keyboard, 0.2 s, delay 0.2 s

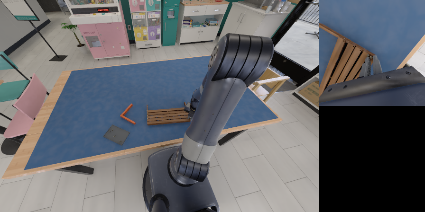R 216 646 379, 0 100 0, 82 0 -58, 10. Base. Camera 687, 0 80 60, 100 0 0

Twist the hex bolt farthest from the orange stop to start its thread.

> d2 s1 q14
